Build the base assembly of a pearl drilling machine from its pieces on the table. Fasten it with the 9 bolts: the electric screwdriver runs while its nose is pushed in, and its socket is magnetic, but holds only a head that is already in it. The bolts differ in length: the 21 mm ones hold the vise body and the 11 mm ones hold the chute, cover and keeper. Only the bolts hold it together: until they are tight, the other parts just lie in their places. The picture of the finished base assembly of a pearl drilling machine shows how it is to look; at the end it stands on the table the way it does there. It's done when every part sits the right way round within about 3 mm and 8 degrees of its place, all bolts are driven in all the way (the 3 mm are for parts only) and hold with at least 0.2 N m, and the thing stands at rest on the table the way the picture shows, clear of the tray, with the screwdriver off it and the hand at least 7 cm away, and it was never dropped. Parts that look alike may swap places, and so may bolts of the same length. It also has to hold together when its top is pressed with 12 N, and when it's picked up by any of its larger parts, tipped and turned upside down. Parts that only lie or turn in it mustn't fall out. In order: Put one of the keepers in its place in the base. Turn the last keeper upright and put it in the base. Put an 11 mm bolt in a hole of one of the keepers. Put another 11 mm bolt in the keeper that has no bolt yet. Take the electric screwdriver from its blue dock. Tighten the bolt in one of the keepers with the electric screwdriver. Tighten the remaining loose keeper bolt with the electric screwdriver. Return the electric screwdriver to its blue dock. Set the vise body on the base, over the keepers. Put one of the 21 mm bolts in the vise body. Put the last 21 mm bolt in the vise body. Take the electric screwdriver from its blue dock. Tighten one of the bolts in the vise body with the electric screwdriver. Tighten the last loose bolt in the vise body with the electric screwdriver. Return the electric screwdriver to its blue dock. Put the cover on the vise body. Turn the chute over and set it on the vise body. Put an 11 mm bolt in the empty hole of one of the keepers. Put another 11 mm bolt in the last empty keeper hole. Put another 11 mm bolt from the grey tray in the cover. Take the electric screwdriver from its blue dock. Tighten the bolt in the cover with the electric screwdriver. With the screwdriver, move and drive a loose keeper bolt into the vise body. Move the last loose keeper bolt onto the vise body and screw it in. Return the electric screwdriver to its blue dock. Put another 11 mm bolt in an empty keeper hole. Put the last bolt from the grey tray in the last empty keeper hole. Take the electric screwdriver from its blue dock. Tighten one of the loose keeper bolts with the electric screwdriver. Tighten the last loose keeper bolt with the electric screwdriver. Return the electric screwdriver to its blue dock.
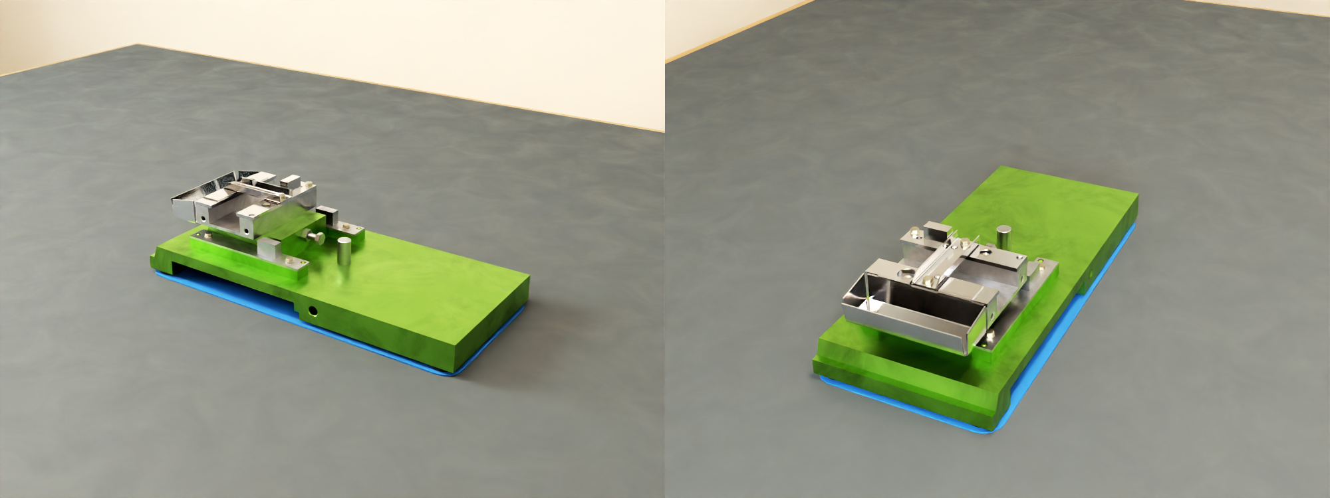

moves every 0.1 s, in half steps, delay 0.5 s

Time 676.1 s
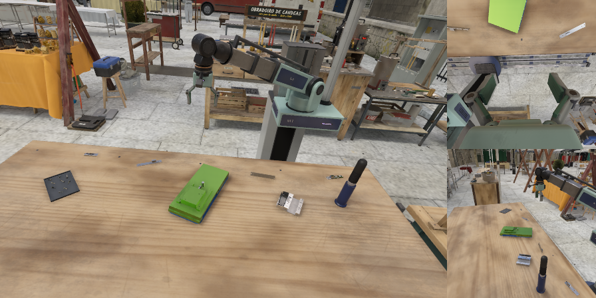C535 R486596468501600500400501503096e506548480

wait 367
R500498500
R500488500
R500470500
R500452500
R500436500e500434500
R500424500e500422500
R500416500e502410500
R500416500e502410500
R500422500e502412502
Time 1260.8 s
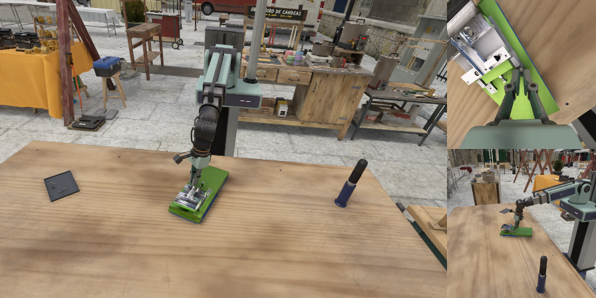C535 R483657417484598489440499580006e494596448

R496504496
R496504498
hold
R496502498
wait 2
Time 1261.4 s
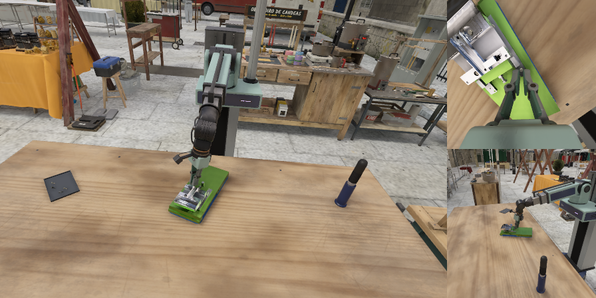C535 R483657417484598488440499580006e494597448

hold
hold
hold
hold
hold
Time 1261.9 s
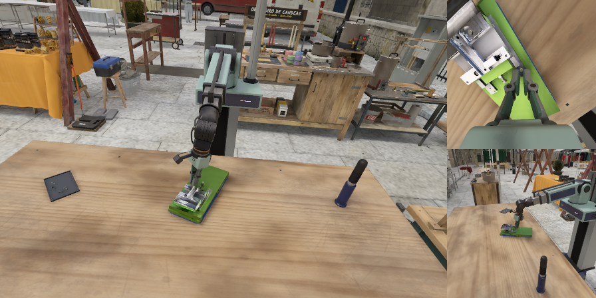C535 R483657417484598488440499580006e494597448

hold
hold
hold
hold
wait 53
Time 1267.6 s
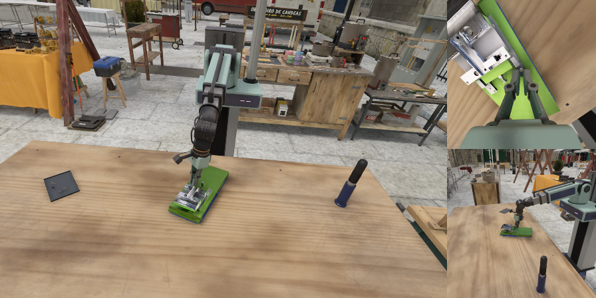C535 R483657417484598488440500580006e494597448

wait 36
R498502498
R498500498
R500500500500500502514
R500500500500500500505
hold
hold
R500500500
hold
R500496500
R500486500
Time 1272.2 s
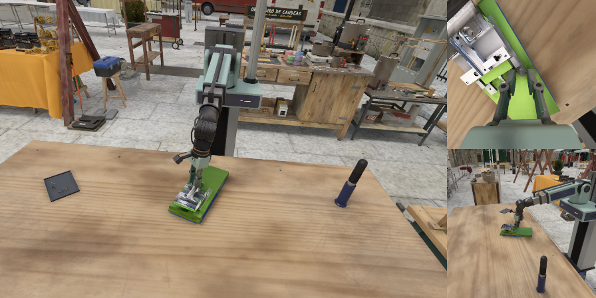C535 R483657417484598488440499580015e494597448

R496470500
R492450500
R474438496
R449438489
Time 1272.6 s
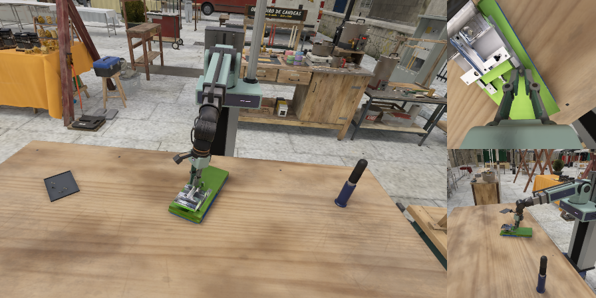C535 R483657417484598488440499580011e494597448

R427452484502500498500
R417476481
R421502481502500498500
R435520484502500498500
